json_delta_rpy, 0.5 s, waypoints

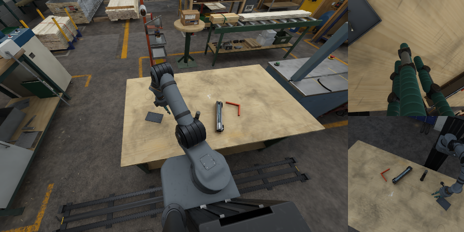R 608 84 84, 3 -28 -96, 97 -21 9, 31. Base. Camera 10 156 886, 55 -10 -83, -18 -98 0

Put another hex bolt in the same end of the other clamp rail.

{"arm": {"position": {"x": -5.3, "y": 123.2, "z": -26.6}, "rotation": {"roll": 15.5, "pitch": 1.5, "yaw": -29.4}, "grip": 0.26}, "base": {"forward": 0.0, "left": -0.1, "turn_left": 0.0}}
